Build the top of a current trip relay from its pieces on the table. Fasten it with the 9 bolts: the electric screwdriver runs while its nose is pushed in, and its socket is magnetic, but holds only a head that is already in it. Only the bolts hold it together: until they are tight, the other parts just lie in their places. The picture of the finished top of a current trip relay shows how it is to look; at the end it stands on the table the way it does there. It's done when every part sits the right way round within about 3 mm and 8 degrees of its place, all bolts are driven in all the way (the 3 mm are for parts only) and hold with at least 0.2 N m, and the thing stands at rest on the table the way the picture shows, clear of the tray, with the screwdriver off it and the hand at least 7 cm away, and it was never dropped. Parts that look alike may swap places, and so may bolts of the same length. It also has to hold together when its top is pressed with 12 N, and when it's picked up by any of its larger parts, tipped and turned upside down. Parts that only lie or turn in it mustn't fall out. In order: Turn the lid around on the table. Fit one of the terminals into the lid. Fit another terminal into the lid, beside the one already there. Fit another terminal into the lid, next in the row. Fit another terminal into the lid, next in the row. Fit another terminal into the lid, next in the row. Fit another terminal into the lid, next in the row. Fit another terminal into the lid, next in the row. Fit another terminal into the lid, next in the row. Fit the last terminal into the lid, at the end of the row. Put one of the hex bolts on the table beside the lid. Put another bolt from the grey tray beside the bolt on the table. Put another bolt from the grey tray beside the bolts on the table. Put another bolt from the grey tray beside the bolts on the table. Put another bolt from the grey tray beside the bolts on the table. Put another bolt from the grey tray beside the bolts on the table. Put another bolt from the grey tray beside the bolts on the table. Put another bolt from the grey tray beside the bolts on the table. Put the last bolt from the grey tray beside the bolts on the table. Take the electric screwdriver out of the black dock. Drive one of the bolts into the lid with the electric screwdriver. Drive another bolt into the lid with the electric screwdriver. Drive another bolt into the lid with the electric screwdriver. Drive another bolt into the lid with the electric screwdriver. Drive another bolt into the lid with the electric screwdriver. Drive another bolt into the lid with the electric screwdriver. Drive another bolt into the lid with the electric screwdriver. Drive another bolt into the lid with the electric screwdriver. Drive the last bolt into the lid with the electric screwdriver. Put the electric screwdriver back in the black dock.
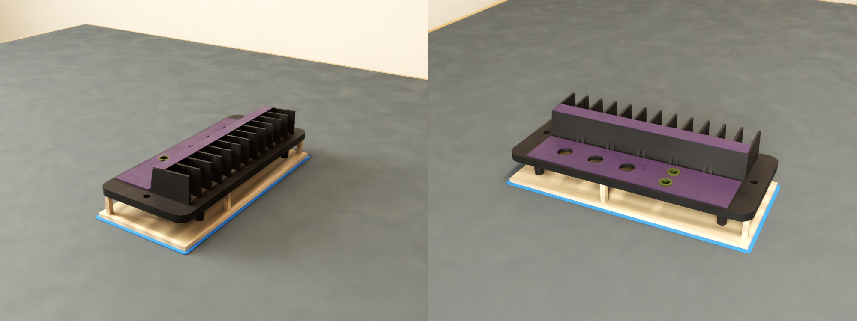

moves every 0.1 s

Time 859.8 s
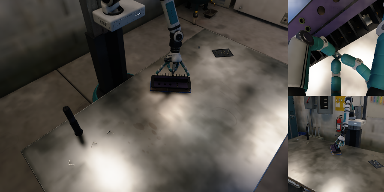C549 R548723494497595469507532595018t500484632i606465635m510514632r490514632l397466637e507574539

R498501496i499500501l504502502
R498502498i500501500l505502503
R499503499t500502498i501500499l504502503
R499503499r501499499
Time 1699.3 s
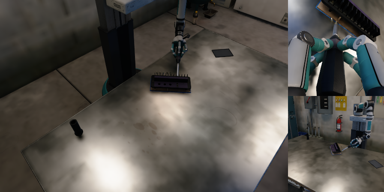C549 R562718537493551414407526524026t500478643i517494644m508517643r484517644l477491644e554587592

R500487503506500499500t497524484
R499491504504500499500t497524484
R498495504t497524484
Rt497524484
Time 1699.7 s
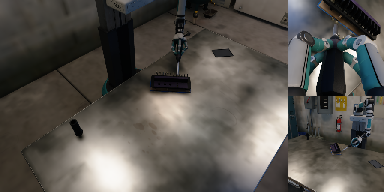C549 R562716538493555417407526525026t500478643i517494644m508517643r484517644l477491644e552580591

Rt497524484
Rt497524484
Rt497524484
Rt497524484
Rt497524484
Rt497524484
Rt497524484
Rt497524484
Rt497524484
Rt497524484
Rt497524484
Rt497524484
Rt497524484
Rt497524484
Rt497524484
Rt497524484
Rt497524484
Rt497524484
Rt497524484
Rt497524484
Rt497524484
Rt497524484
Rt497524484
Rt497524484
Rt497524484
Rt497524484
Rt497524484
Rt497524484
Rt497524484
Rt497524484
Rt497524484
Rt497524484
Rt497524484
Rt497524484
Rt497524484
Rt497524484
Rt497524484
Rt497524484
Rt497524484
Rt497524484
Rt497524484
Rt497524484
Rt497524484
Rt497524484
Rt497524484
R496498498500498500500t497524484
R492498496501495500500t497524484
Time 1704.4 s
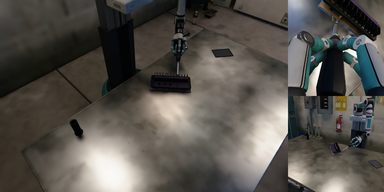C549 R561716538495555417406526523026t500478643i517494644m508517643r484517644l477491644e552580591

R487498493502492500500t497524484
R484498491502491500500t497524484
R486499492501492500500t497524484
R493499494t497524484
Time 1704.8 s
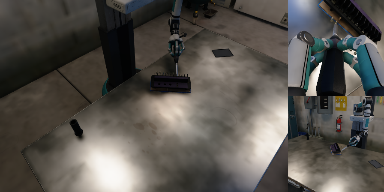C549 R557716534503557418404525514026t500478643i517494644m508517643r484517644l477491644e551578586

R498499496t497524484
R499499496t497524484
Rt497524484
R498498499t497524484
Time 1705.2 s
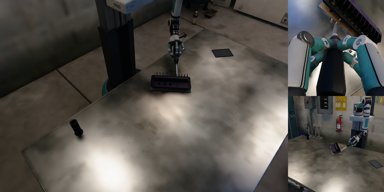C549 R556716533504557418404525513026t500478643i517494644m508517643r484517644l477491644e551579585

Rt497524484
Rt497524484
Rt497524484
Rt497524484
Rt497524484
R500499500t497524484
R500500499t497524484
Rt497524484
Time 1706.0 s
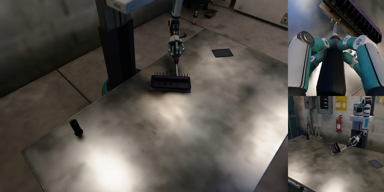C549 R557716532504557418404525513026t500478643i517494644m508517643r484517644l477491644e551579584

R499499499t497524484
R499499499t497524484
R499500498t497524484
Rt497524485
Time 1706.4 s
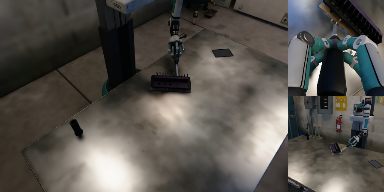C549 R557717532504557418404525513026t500478643i517494644m508517643r484517644l477491644e551579584

R499499499t497524484l537515469
R499499498t497524484
R499500498t497524484
Rt497524484
Rt497524484
Rt497524484r520466469
Rt497524484
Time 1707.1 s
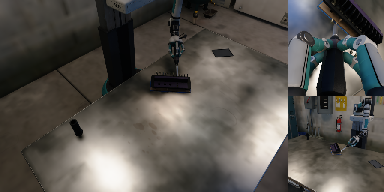C549 R557717532504557418404525513026t500478643i517494644m508517643r484517644l477491644e551579584

Rt497524484
Rt497524485
Rt497524485
Rt497524484
Rt497524484
Rt497524484
Rt497524484
Rt497524484
Rt497524485
Rt497524485
Rt497524484
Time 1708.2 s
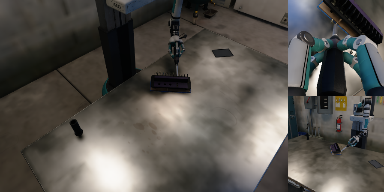C549 R557717532504557418404525513026t500478643i517494644m508517643r484517644l477491644e551579583

Rt497524484
Rt497524484
Rt497524484
Rt497524484
Rt497524484
Rt497524484
Rt497524484
Rt497524484
Rt497524484
Rt497524484
Rt497524484
Rt497524484
Rt497524485
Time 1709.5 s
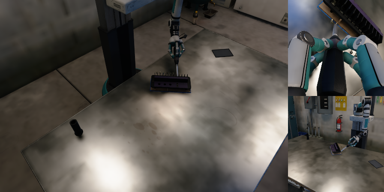C549 R557717532504557418404525513026t500478643i517494644m508517643r484517644l477491644e551579583

Rt497524485
R497499499500500499500t497524484
R496500501t497524484
R497502503498499500500t497524484
R497504505496499500500t497524484r519465469l538515468
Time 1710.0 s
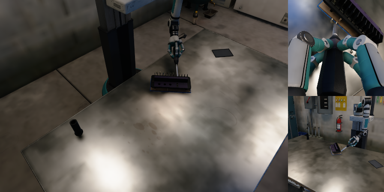C549 R556718532505557418404526512026t500478643i517494644m508517643r484517644l477491644e551580584

R498507507494500500500t497524484
R499508507493501499500t497524484
R499509507493500499500t497524485
R499508505494500500500t497524484
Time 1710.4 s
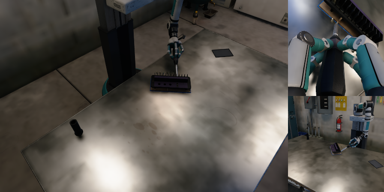C549 R556721535506549413404528509026t500478643i517494644m508517643r484517644l477491644e554589589

R499505503496500500500t497524484
Rt497524484
Rt497524484l537515468
Rt497524484
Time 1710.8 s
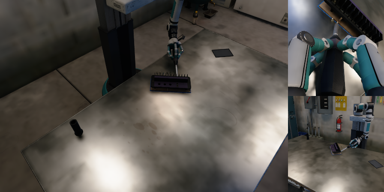C549 R556723536506545411404528508026t500478643i517494644m508517643r484517644l477491644e555593591

Rt497524484
Rt497524484
Rt497524485
Rt497524485
Rt497524484
Rt497524484
Rt497524484
Rt497524484
Rt497524484
Rt497524484
Rt497524484
Rt497524484
Rt497524484
Rt497524484m488473480
Rt497524484i472510478l538516468
Rt497524484
Rt497524484
Rt497524484l537515468
Rt497524484
Rt497524484
Rt497524485l538515468
Rt497524485
Rt497524484
Rt497524484
Rt497524484
Rt497524484
Rt497524484
Rt497524484
Rt497524484
Rt497524484
Rt497524484
Rt497524484
Rt497524484
Rt497524484
Rt497524484
Rt497524484
Rt497524484
Rt497524484
Rt497524484
Rt497524484
Rt497524484
Rt497524484
Rt497524484
R499499499t497524484
Rt497524484
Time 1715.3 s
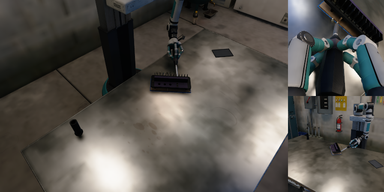C549 R556723535506545411404528508026t500478643i516494643m508517643r484517644l477491644e555593591

R499499498t497524484r520465468
R499499498t497524484
R499499497t497524484
R499499497t497524484
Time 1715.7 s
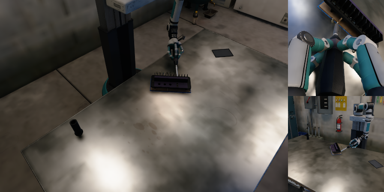C549 R556723535506545411404528508026t500478643i516494643m508517643r484517644l477491644e555593591

R499499497t497524485i473511479
Rt497524485
Rt497524484l537515468
Rt497524484
Rt497524484
Rt497524484l538515468
Rt497524484
Rt497524484
Rt497524484
Rt497524484
Rt497524484
Rt497524484
Rt497524484
Rt497524484
Rt497524484
Rt497524484
Rt497524484
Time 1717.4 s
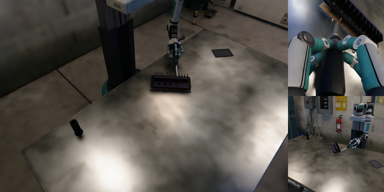C549 R556723535506545411404528508026t500478643i517494643m508517643r484517644l477491644e555592590

Rt497524484
Rt497524484
Rt497524484
Rt497524484
Rt497524484
Rt497524484
Rt497524484
Rt497524484
Rt497524484
Rt497524484
Rt497524484
Rt497524484
Rt497524484
Rt497524484
Rt497524484
Rt497524484
Rt497524484
Rt497524484
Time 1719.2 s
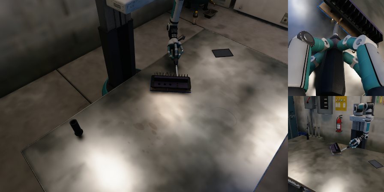C549 R556723535506545411404528508026t500478643i517494643m508517643r484517644l477491644e555592590

Rt497524484
Rt497524484
Rt497524484
Rt497524484
Rt497524484
Rt497524484
Rt497524484
Rt497524484
Rt497524484
Rt497524484
Rt497524484
Rt497524484
R498498497t497524484
R498497497t497524484i473511480
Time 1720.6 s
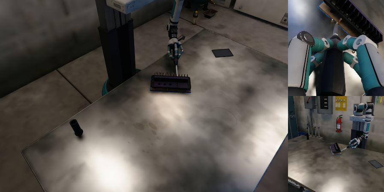C549 R556722535506545411404528508026t500478643i517494643m508517643r484517644l477491644e555592590

R499497497t497524484l537515468
R500497496t497524484
R499497496t497524484r519465469
R499497497t497524484
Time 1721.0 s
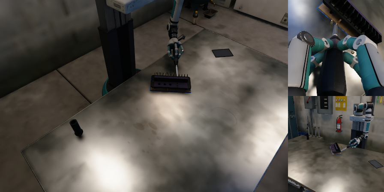C549 R556721534506546411404528508026t500478643i517494644m509517643r484517644l477491644e554591589

Rt497524484i473511479m487474480l537515469
Rt497524484
Rt497524484
Rt497524484
Rt497524484
Rt497524484
Rt497524484
Rt497524484
Rt497524484
Rt497524484
Rt497524484
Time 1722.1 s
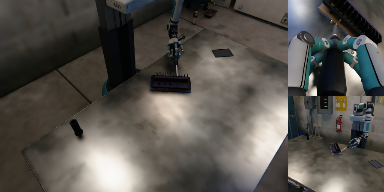C549 R556721534506546411404528508026t500478643i517494644m508517643r484517644l477491644e554591589

Rt497524484
Rt497524484
Rt497524484
Rt497524484
Rt497524484
Rt497524484
Rt497524484
Rt497524484
Rt497524484
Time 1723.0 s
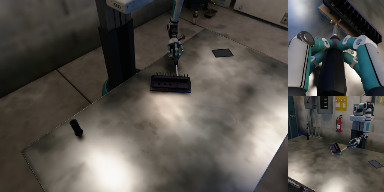C549 R556721534506546411404528508026t500478643i517494644m508517643r484517644l477491644e554591589

Rt497524484
Rt497524484
Rt497524484
Rt497524484
Rt497524484
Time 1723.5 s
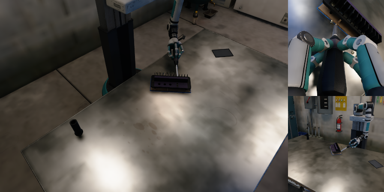C549 R556721534506546411404528508026t500478643i517494644m508517643r484517644l477491644e554591589

Rt497524484
R498498498t497524484m488473480
R498498497t497524484
R499497497t497524484
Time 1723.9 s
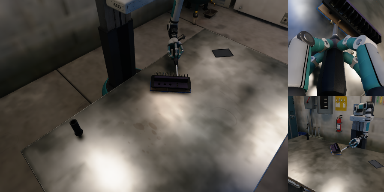C549 R556721534506546411404528508026t500478643i517494644m509517643r484517644l477491644e554590589

R499497498t497524484
R499497498t497524484
Rt497524484
Rt497524484i472510479
Rt497524484
Rt497524484
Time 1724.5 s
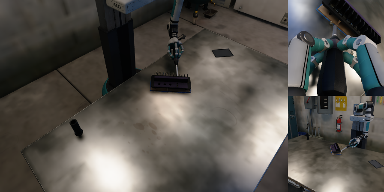C549 R557720533506546411404528508026t500478643i517494644m509517643r484517644l477491644e554590589

Rt497524484
Rt497524484
Rt497524484
Rt497524484
Rt497524484
Rt497524484
Rt497524484
Rt497524484
Rt497524484
Rt497524484
Rt497524484
Rt497524484
Rt497524484
Rt497524484
Rt497524484
Rt497524484
Rt497524484
Rt497524484
Rt497524484
Rt497524484i472511478
R498498498t497524483
R498497498t497524483
R498496498t497524484
